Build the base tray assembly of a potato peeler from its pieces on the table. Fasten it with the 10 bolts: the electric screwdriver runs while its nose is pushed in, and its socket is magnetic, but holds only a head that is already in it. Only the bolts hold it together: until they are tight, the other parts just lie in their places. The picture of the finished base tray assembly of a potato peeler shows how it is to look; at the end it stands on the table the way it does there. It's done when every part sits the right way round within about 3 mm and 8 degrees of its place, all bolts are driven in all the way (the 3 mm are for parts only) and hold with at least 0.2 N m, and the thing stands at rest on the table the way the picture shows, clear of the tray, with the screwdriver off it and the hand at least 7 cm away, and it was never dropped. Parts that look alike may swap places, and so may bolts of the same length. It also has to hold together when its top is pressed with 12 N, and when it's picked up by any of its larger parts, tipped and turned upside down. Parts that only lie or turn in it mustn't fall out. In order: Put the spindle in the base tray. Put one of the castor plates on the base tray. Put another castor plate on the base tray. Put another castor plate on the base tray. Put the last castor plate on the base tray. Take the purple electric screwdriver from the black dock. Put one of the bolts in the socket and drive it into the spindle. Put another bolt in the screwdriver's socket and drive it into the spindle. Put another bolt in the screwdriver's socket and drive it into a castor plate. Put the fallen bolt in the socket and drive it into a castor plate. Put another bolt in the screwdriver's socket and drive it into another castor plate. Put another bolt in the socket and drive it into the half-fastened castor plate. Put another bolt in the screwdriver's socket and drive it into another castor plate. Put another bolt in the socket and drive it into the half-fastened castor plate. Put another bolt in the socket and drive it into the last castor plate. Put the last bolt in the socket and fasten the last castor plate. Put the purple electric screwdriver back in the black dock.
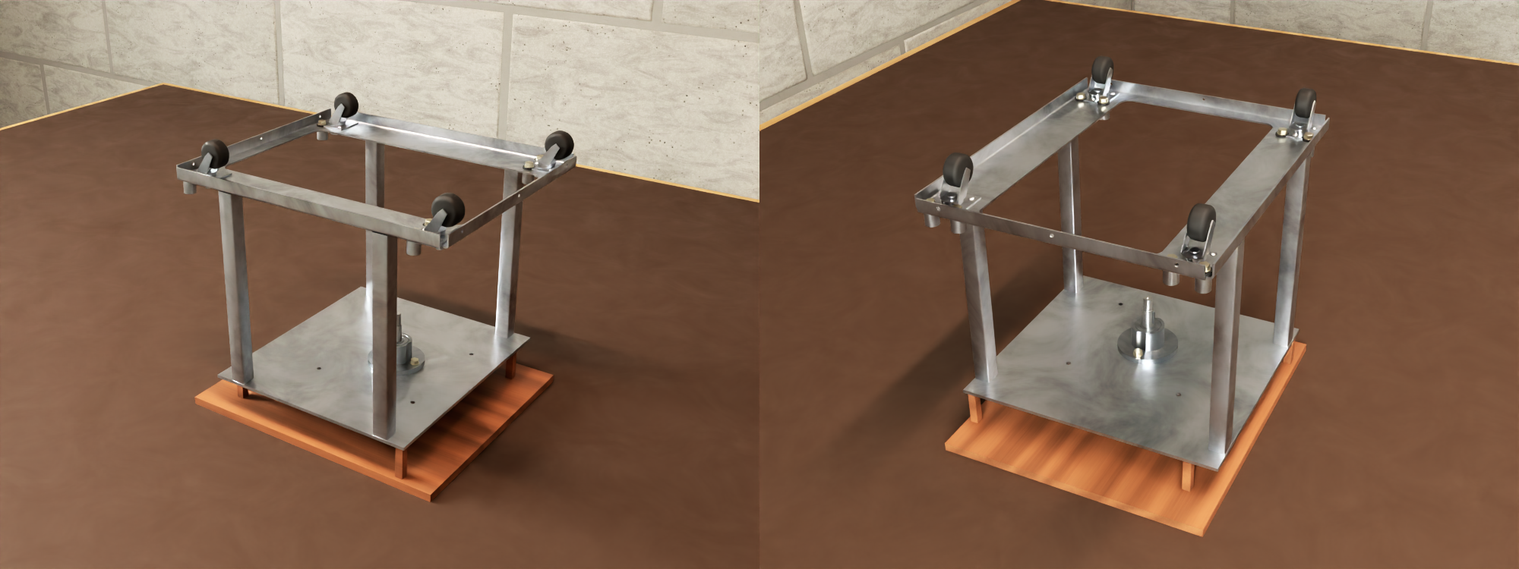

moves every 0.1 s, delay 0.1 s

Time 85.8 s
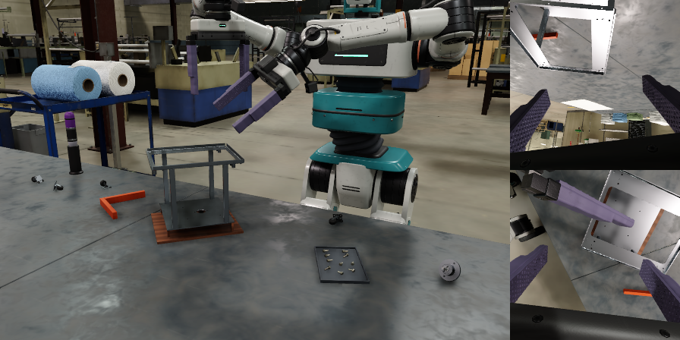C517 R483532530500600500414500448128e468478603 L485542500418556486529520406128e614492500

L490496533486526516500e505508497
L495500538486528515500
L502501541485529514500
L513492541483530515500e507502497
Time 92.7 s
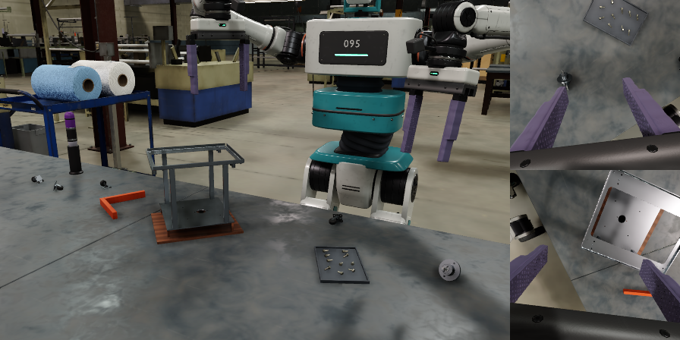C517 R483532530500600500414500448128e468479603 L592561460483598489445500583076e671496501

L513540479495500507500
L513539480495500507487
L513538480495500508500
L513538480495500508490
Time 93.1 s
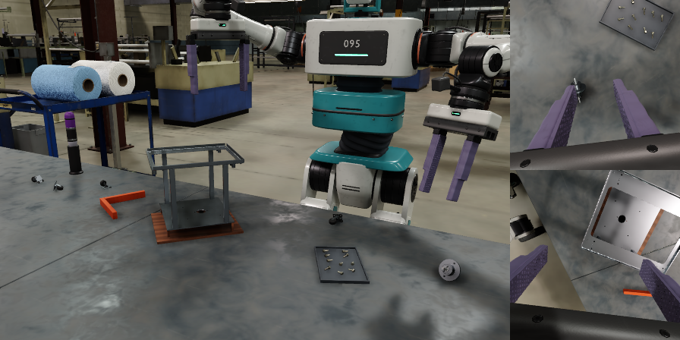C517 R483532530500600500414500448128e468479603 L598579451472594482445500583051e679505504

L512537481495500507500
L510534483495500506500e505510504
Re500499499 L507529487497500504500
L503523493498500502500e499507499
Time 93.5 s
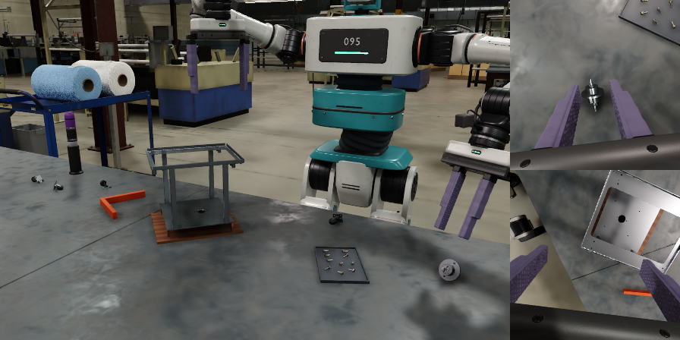C517 R483532530500600500414500448128e467478603 L603594444464590476445500584041e682511506

L500518498499500501500
L499509499499499501503
L501507501
L500504501500500500500
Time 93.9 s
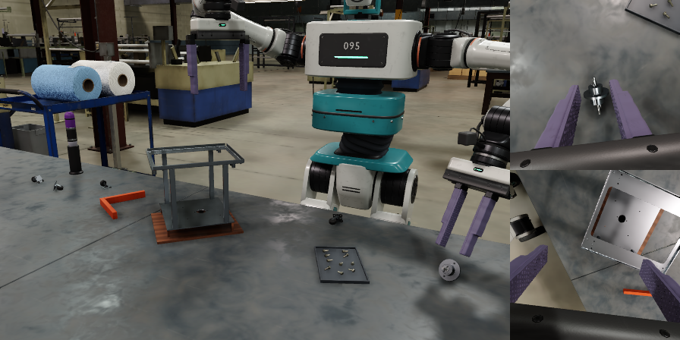C517 R483532530500600500414500448128e468479603 L603600443463589475444500583041e681512505

hold
L500501500500500500496
hold
hold
L500500500501500500506
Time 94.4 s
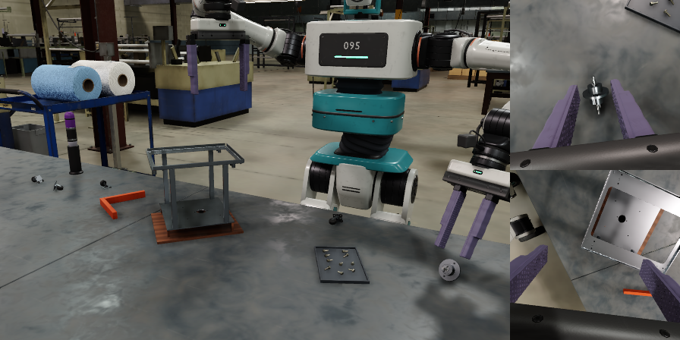C517 R483532530500600500414500448128e468479603 L603601443463589475445500583044e681513505

hold
L500500500500500500500
hold
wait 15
L499501499
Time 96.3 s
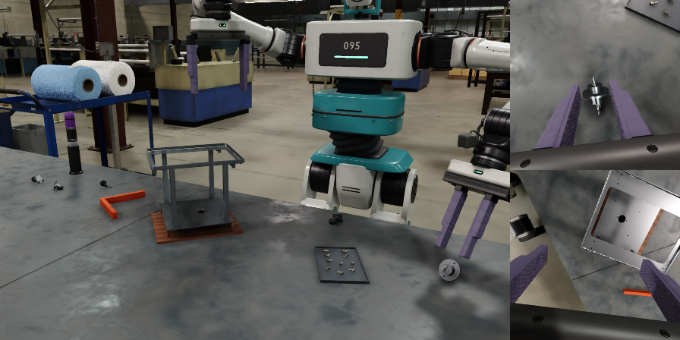C517 R483532530500600500414500448128e468479603 L603601443463590475445500583040e681513505

L498505498
L497510497
L495514496
L494514495
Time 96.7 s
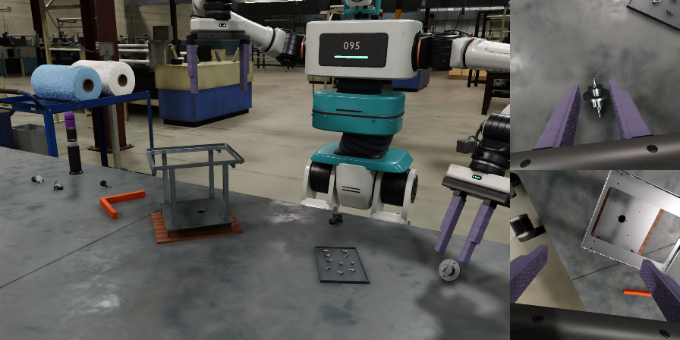C517 R483532530500600500414500448128e468479603 L602604442463590476445500583040e679514504

L495512496
L497509498
L498508499
L498506499
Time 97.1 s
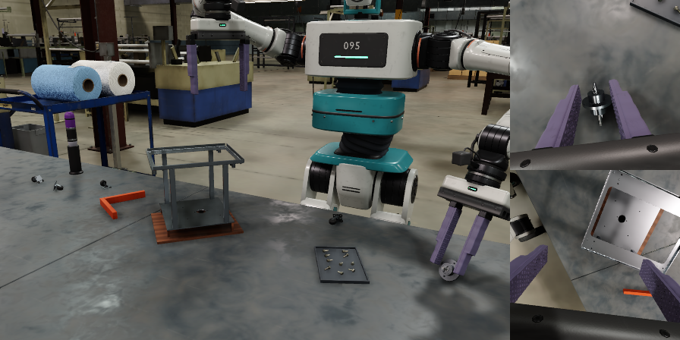C517 R483532530500600500414500448128e468479603 L600609441463590475445500583040e675517502

hold
hold
L500500500500500499460
hold
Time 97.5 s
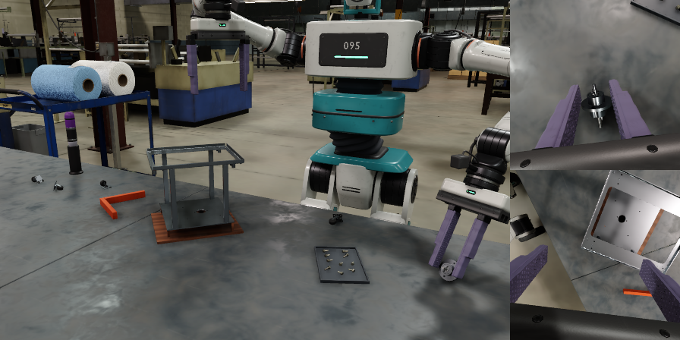C517 R483532530500600500414500448128e468479603 L600610441463590475445500583040e675517502

hold
hold
hold
hold
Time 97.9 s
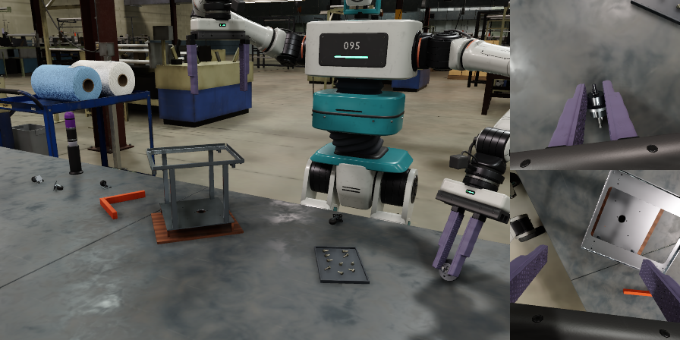C517 R483532530500600500414500448128e468479603 L599610441464590475445500583023e674517502

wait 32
R500500500500500500495 L500498499
R503502499500502500500 L500492499
R507504498500503500479 L500486500
R512507497500506499500 L498480503502498501500
R518511495499509497464 L495479506505496503500
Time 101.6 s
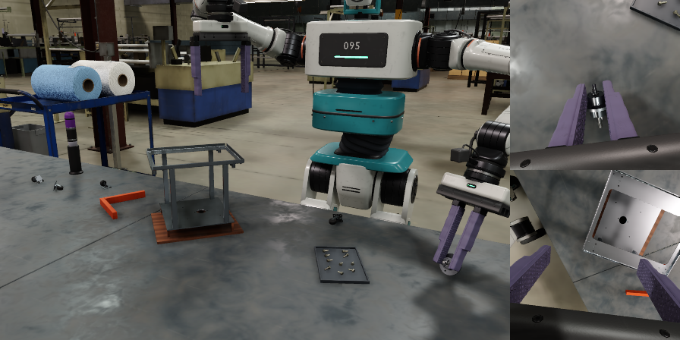C517 R485534529500600500413500451110e468479602 L599606441464590476444500583023e675516502

R523515493498511496500 L488485513509493506500
R527516492498512496474 L482492521514488509500
R529516491499513496500 L476495529520483512500
R529517491499513496474 L470493535525480514500
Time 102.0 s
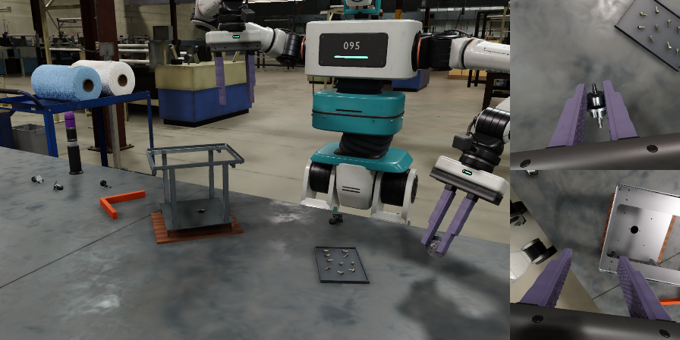C517 R497541526506600497405505470060e469482599 L591600450455588487431474568023e677515503

R528517491498513496500 L467491539529478514500e497503499
R528517491498514496493 L465490541532477513500
R529517491499514495500 L464491541533478511500
R531519490499514495500 L464492541535480509500
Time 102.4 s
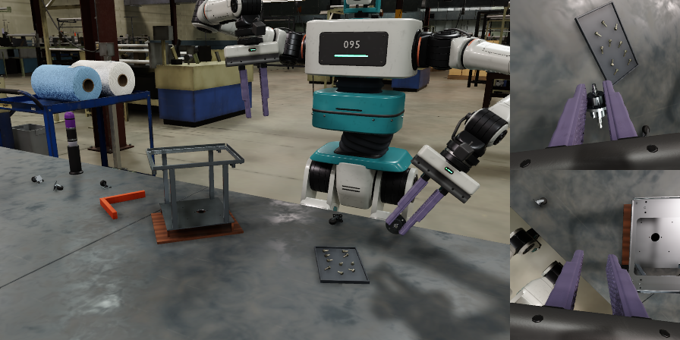C517 R510549522511599494401511491032e470484594 L576596468438578509424438520023e675517502

R533520490499514495500 L464490541536481507500
R533519490499515494500e507504488 L465489541537483505500
R533519491499515494500 L466489542538484504500e485511495
R532518491499514495500 L466489542539486502500
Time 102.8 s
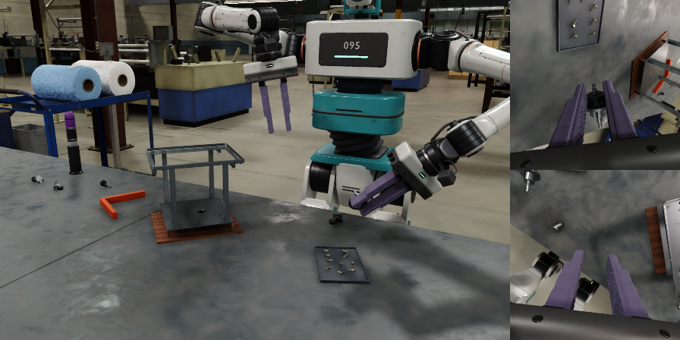C517 R525558518517598490403519513032e473486588 L560591486427561530432437462023e669522501

R528517491500512495500 L467488541539488499500
R522516492500510496500 L469488540539490498500
R515516494499507497500 L472488537536493497500
R509515496 L476489532531495497500
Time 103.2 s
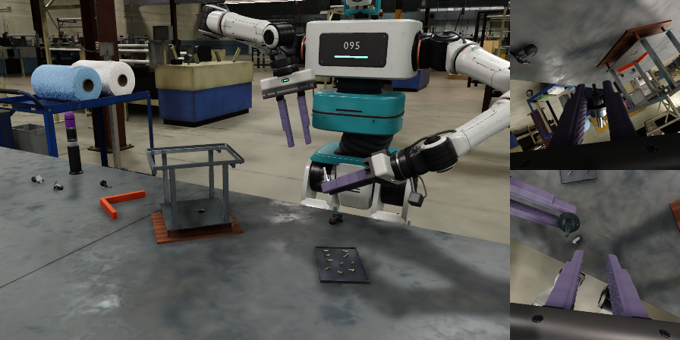C517 R534564515521597487407524527032e476488584 L547587502422542546440468427023e663527499

R505513498500501499500 L481492524524496498500
R503510498 L487495517517498498500
R501507499 L492497510510499499500
R501505499 L495498505505499500500
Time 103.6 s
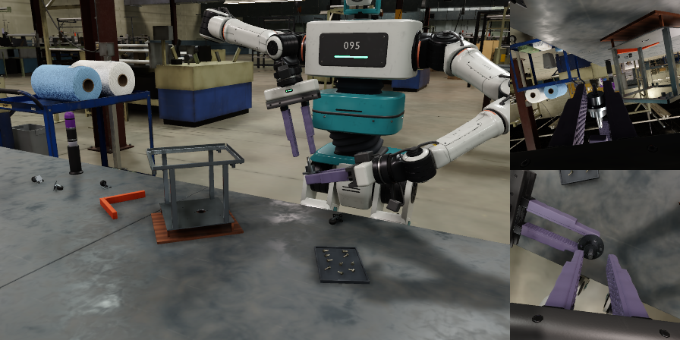C517 R536569513522597486408525529032e477490581 L540584511421528555443497418023e656533499

L498499502503499500500
R501501500 L500499502
hold
hold
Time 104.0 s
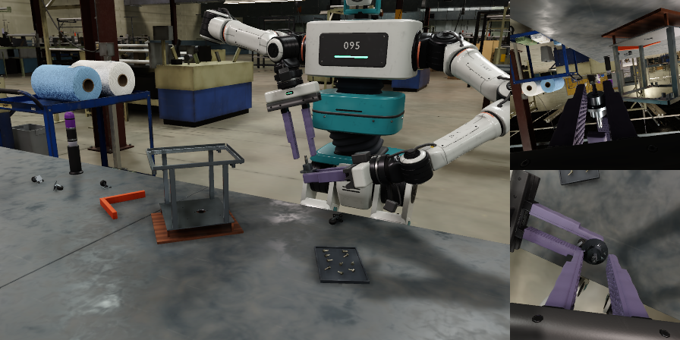C517 R537571513522597486408525529032e477491581 L539583512420525555444500417023e656534500

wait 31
R500502499
R502507498499500501500
R503512498
R503514498
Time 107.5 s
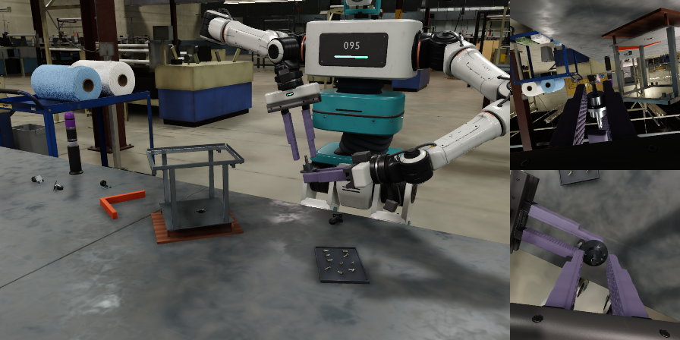C517 R537572513521597486407525529032e477492580 L539583512420526555443500417023e656534500

R503513498
R502510498
R501506499
R500503500
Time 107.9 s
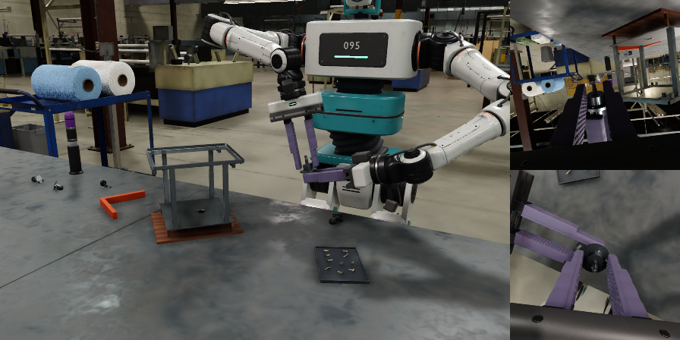C517 R538578512521597486407524529032e478494578 L539583512420526555443500417023e656534500

hold
hold
R500500500500501500468
hold
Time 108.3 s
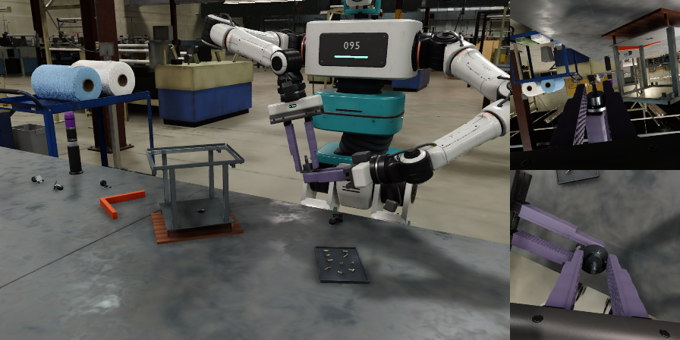C517 R538578512521597485407524529032e478495578 L539583512420526555443500417023e656534500

hold
hold
hold
hold
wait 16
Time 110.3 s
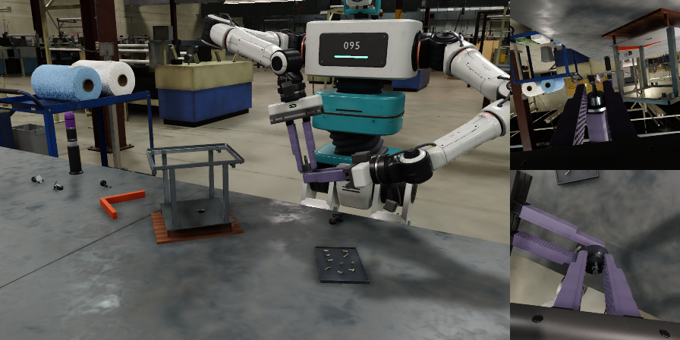C517 R538578512521597485408525529022e478495578 L539583512420526555444500417023e656534500

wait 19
L500500500500500500517
hold
hold
hold
hold
R501499500
hold
R500495500 L502499499
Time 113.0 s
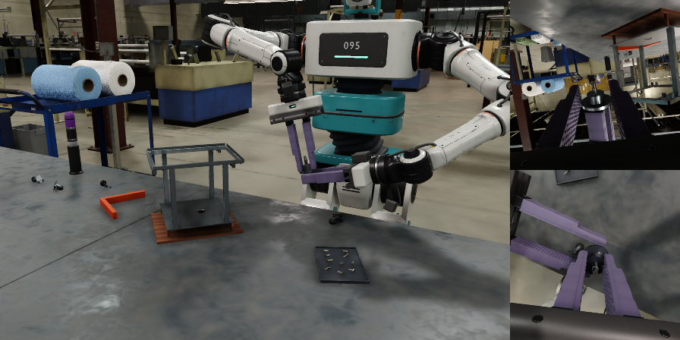C517 R538579512521597485408524530022e478495578 L539583512420526555444500417040e656534500

R498489501 L505498497
R491483502500498501500 L510497493
R483479502500496502500 L514496490
R473477501500493503500 L514497490497502499500
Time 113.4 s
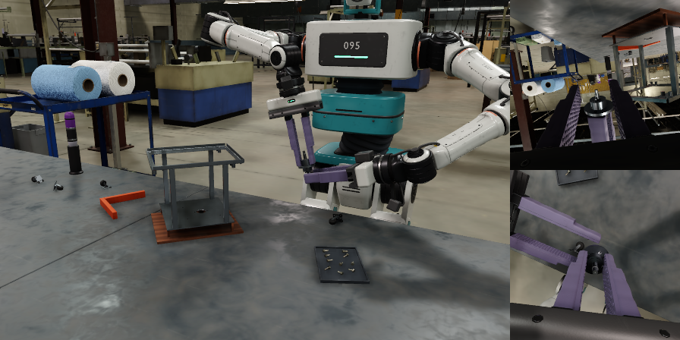C517 R537574513520597485407524528022e477493580 L541582511420526555444500417040e658533500

R463477500501489504500 L512500493494503498500
R457477499502488505500 L508503498489505497500
R456476499502488506500 L506506503485508496504
R455478500501487506500e498490508 L506508505480511495500
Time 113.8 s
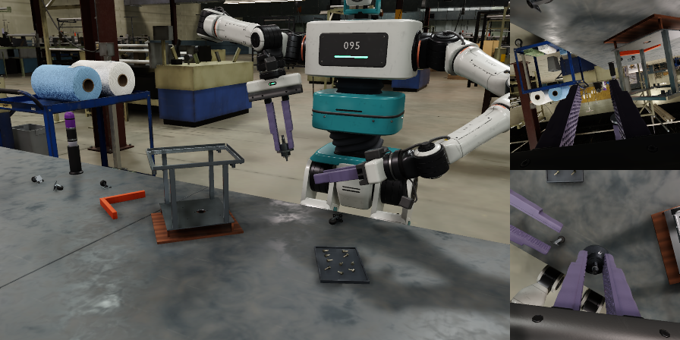C517 R519563512516598490402517512022e474489586 L547583508425535555438492422040e660527498

R452482499501487506500 L506509506476513494500
R449487499502487506500 L506510506474514492500
R448492498502487506500 L507511505474516492503
R448496498502487506500 L508511504476518492500
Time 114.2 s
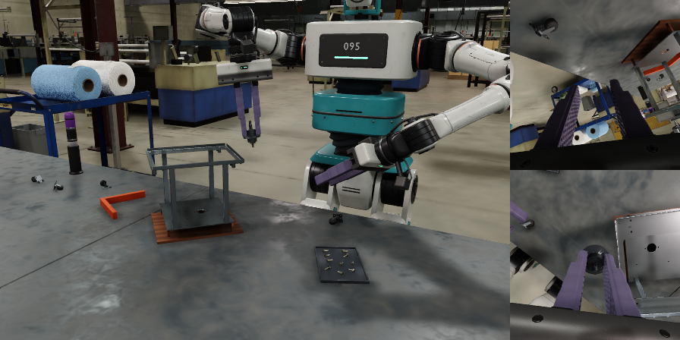C517 R500556512510599494401510495022e473487588 L549586510438559552425475439044e657519496

R449498500502487506500 L508511503477519491500e474469495
R455502500502488505500e501503497 L509510504478521490500
R461506500502491504500 L509510504479522489500e466473499
R474517500502494503500 L510510504481523488500
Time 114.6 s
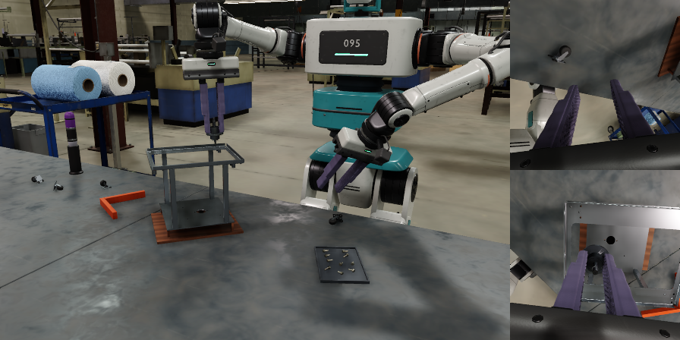C517 R478555511503600498403503476022e473488588 L553591512462583541408470475043e647506494

R487525500500496502500 L508506503482524488500
R495534501 L509508504484524487500
R498536500 L508507503486523487500
R500537500e497513498 L508506502489520488500
